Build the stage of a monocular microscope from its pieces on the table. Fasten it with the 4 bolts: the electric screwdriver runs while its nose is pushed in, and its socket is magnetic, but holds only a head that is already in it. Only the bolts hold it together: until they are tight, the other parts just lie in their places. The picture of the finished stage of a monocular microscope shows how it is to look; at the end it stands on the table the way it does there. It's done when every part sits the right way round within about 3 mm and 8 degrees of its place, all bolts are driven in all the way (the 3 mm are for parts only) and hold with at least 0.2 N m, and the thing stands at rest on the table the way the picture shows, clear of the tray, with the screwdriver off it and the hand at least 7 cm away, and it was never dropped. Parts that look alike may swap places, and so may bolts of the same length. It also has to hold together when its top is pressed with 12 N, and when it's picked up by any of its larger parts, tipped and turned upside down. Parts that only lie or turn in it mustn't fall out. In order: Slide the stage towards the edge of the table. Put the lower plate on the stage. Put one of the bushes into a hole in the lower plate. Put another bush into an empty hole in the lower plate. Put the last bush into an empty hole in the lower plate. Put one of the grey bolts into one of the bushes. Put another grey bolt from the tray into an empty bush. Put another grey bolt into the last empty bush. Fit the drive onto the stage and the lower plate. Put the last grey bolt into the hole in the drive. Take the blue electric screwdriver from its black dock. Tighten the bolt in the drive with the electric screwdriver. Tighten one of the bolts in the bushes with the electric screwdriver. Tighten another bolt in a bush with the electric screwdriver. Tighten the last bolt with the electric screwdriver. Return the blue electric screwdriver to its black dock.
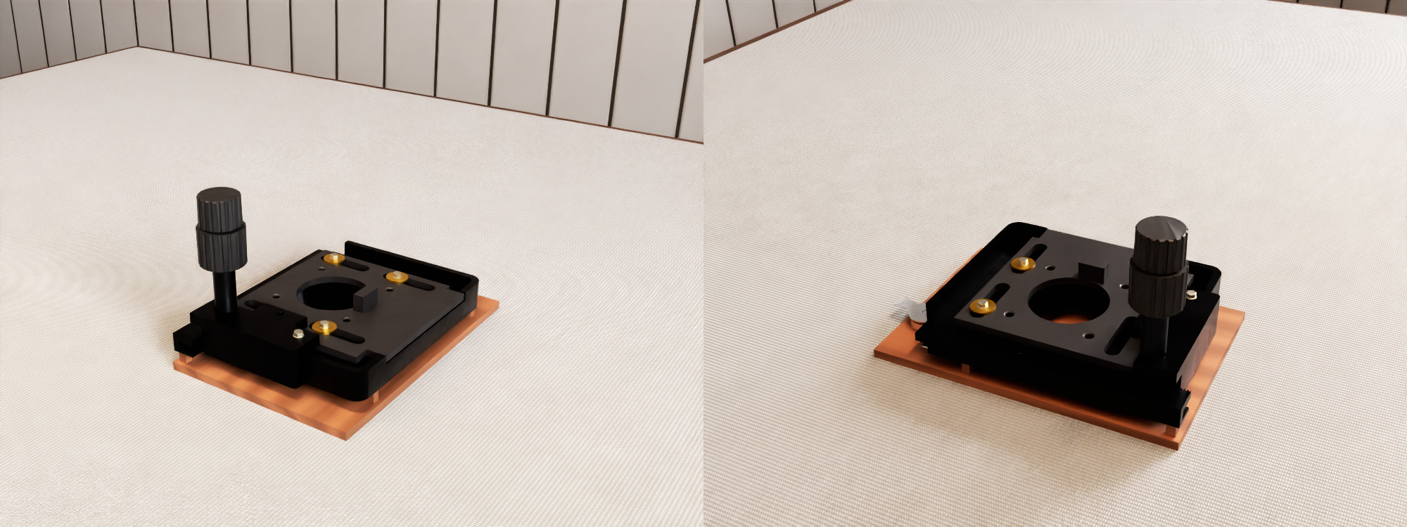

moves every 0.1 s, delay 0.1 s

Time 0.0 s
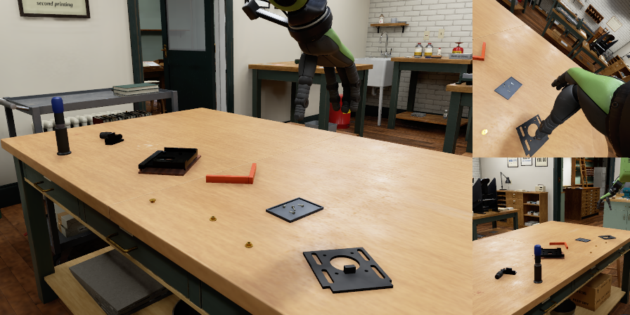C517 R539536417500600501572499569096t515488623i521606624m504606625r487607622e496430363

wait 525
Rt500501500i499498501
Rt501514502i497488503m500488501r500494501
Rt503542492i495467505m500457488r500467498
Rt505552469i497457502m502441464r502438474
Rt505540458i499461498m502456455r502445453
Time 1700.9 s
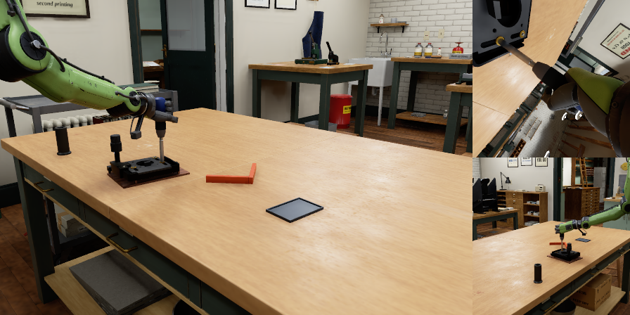C517 R461560540587515547451518585000t535562604i519535572m506533572r491529568e401513439

hold
hold
hold
hold
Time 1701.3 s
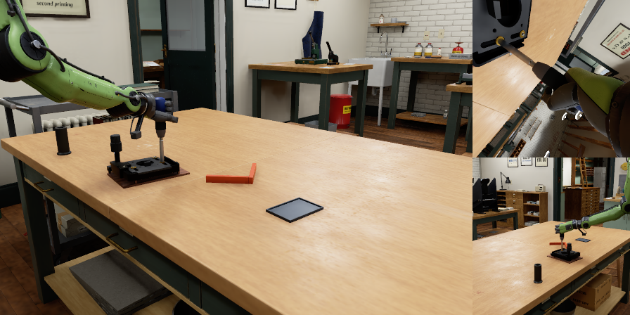C517 R461560540587515547451518585000t535562604i519535572m506533572r491529568e401513439

hold
hold
hold
hold
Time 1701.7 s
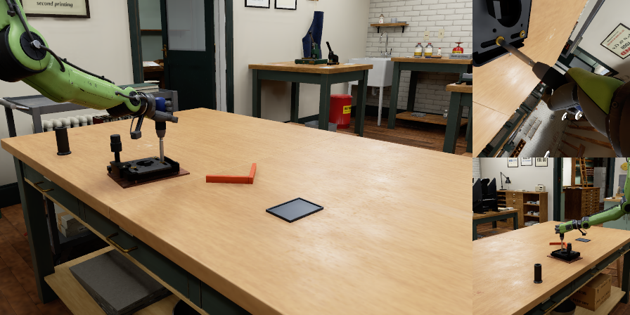C517 R461560540587515547451518585000t535562604i519535572m506533572r491529568e401513439

hold
hold
hold
hold
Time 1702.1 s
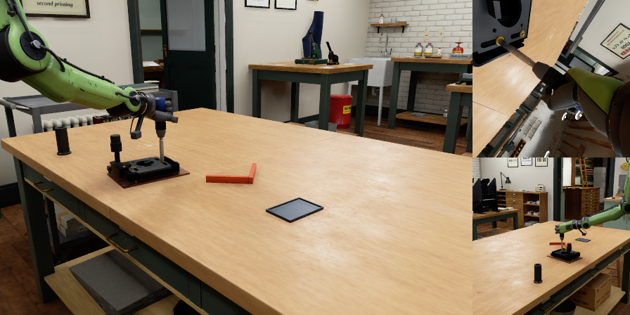C517 R461560540587515547451518585000t535562604i519535572m506533572r491529568e401513439

Ri501509484
Rm500510485
hold
hold
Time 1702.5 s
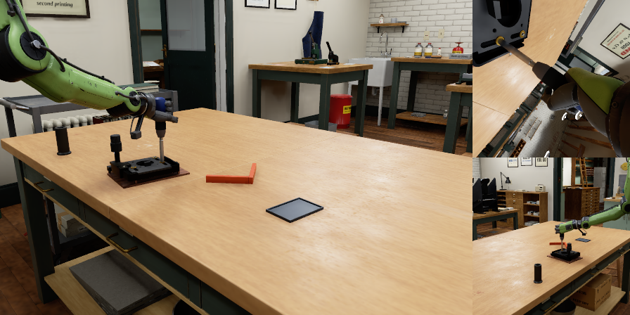C517 R461560540587515547451518585000t536562604i520535572m505533572r491529568e401513439

hold
hold
hold
Rr500511483
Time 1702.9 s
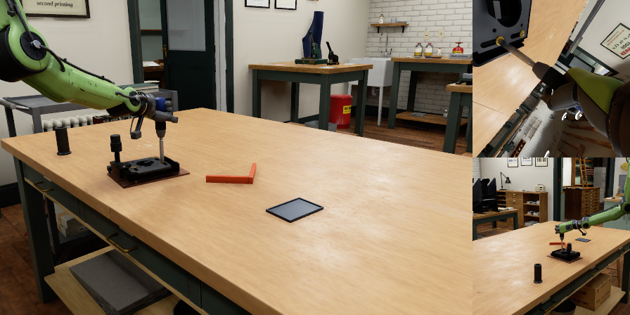C517 R461560540587515547451518585000t536562604i520535572m505533572r491529568e401513439

hold
hold
hold
Ri500509485
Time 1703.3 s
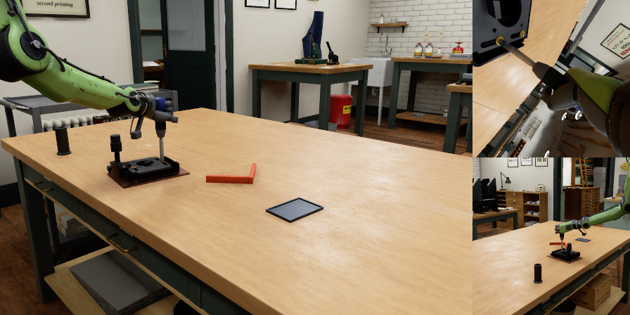C517 R461560540587515547451518585000t536562604i520535572m505533572r491529568e401513439

hold
hold
hold
hold
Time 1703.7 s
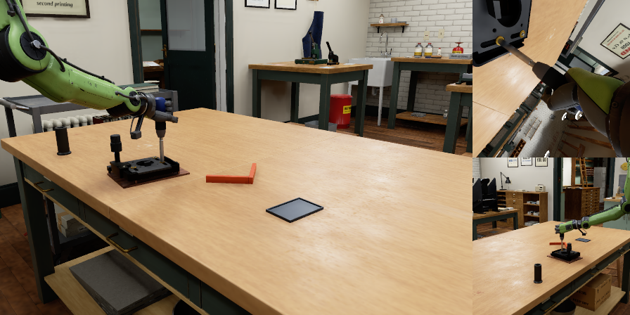C517 R461560540587515547451518585000t536562604i520535572m505533572r491529568e401513439

hold
hold
R502504500
R501502500
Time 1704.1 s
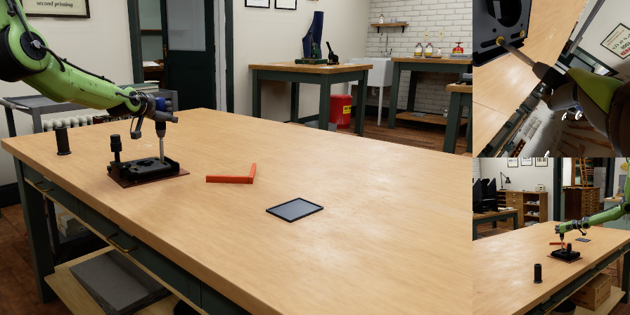C517 R461560540587515547451518585000t536562604i520535572m505533572r491529568e401513439

R500500499
R500499499
R500498499
R499497499
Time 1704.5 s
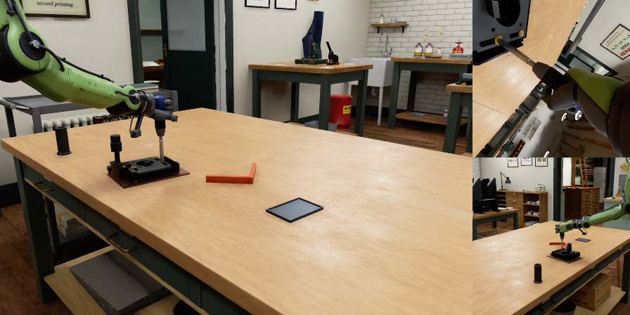C517 R461559539587515547450518585000t536562604i520535572m505533572r491529568e401513438

R499495500
R499493500
R498492499500500500500
hold
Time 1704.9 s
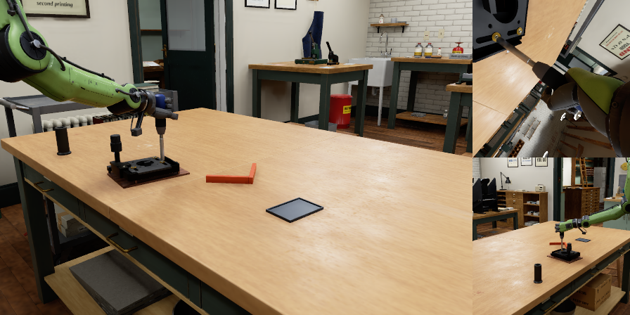C517 R461557539587514548450518585000t536562604i520535572m506533572r492529568e401513437

Rr499511483
hold
hold
hold
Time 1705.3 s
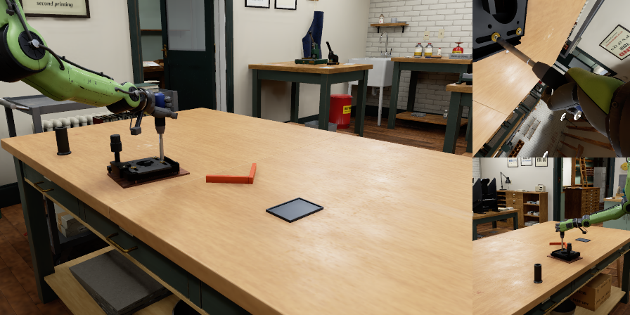C517 R461557539587514548450518585000t536562604i520535572m506533572r491529568e401513437

hold
hold
hold
hold
hold
hold
hold
hold
hold
hold
hold
Rr499511483
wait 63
Rm499510485
hold
hold
Ri501509486m500510485
hold
hold
hold
hold
hold
hold
hold
Rm501510485
Ri500509485
hold
hold
hold
hold
hold
Rm500510485
hold
hold
hold
hold
hold
R499498499
R499495499
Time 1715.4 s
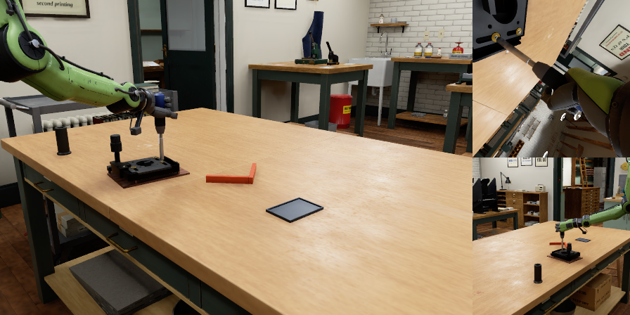C517 R461557539587514548450518585000t536562604i520535572m506533572r491529568e401513436

R499492499
R499489500500500501500
R499488500
R498488499
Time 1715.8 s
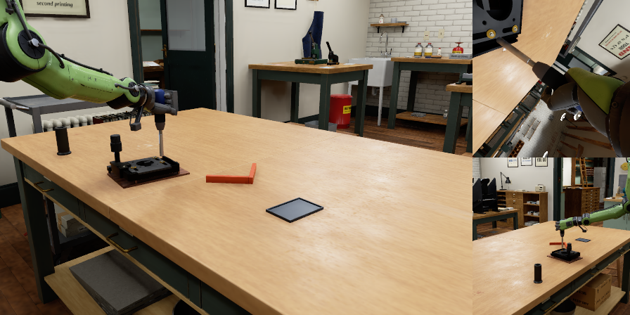C517 R461553539586515548450518585000t536562604i520535572m506533572r491529568e402512435

R498490499500499500500
hold
hold
hold
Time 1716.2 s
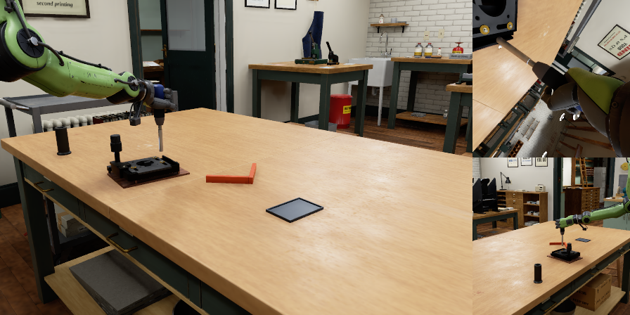C517 R460551539586514549449518584000t536562604i520535572m506533572r491529568e402512433

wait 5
R498498500 B500500503
R495498503 B501500512
R489499510500500500500 B503500525
R483499517 B505500537
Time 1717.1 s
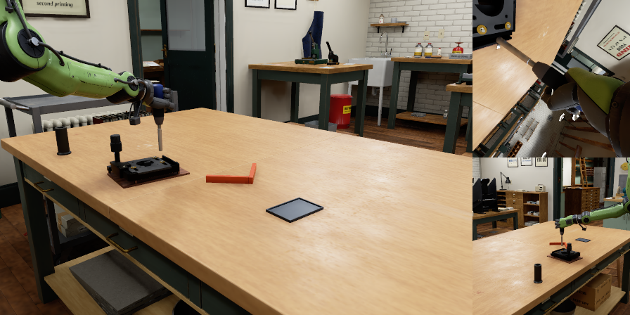C517 R457550543585514551448518583000t536562604i520535572m506533572r491529568e401513438

R479500521500499499500 B506500548
R477499521 B507500558
R477499518 B508500566
R479499514499499500500 B508501572
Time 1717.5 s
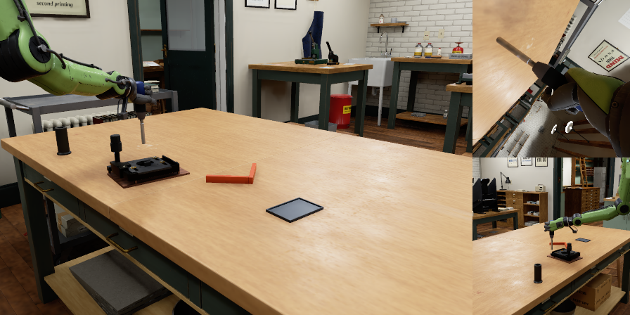C517 R432550571576512563435518574000t536562604i520535572m506533572r491529568e393515458

R482499510 B509501577
R485499507m499510485 B509501579
R489499504 B510501579
R493500501 B509501578
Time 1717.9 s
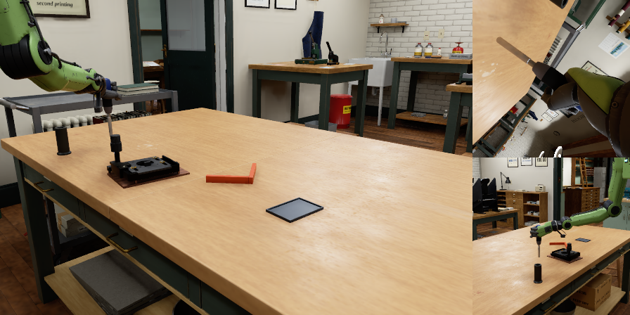C517 R394550597559512579420519557000t536562604i520535572m505533572r491529568e384516478

R499500499500500500500i500509485 B509501574
R504499497 B508501569
R509498495m500510485 B508501562
R515499494 B506500553
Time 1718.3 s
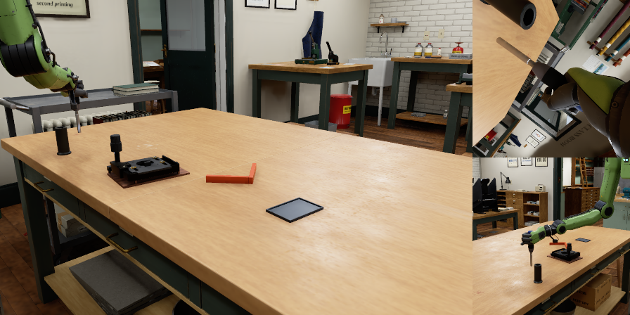C517 R361550611541512590410519539000t536562604i520535572m505533572r491529568e378515491

R520499495499500501500 B505500542
R524499495 B504500531
R527499495499500501500m501510485 B503500519
R529499496499501501500 B501500508
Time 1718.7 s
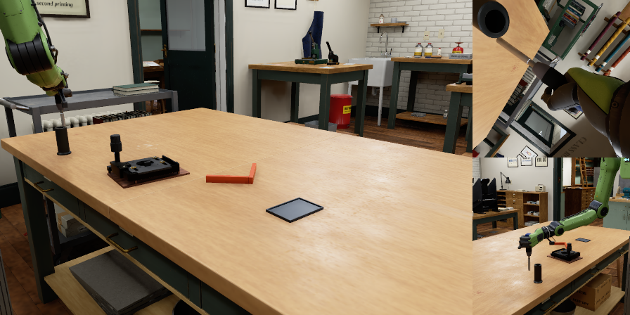C517 R352551614531513594406518528000t536562604i520535572m505533572r491529568e381514496

R528499497
R522499497498500501500
R513499498
R506499499499500500500
